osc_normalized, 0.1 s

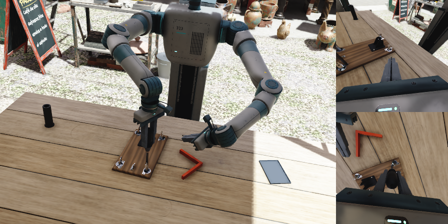R 749 -63 156, 1 1 -100, 85 -53 0, 33. L 600 79 94, -52 -63 -58, -84 51 20, 2. Base. Camera 1760 149 982, -83 -12 -54, -19 98 8

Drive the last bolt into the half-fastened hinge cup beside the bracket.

[0.001, 0.001, 0.006, 0.000, 0.000, 0.000, 0.65, 0.000, 0.000, 0.000, 0.000, 0.000, 0.000, 1.00, 0.000, 0.000, 0.000]
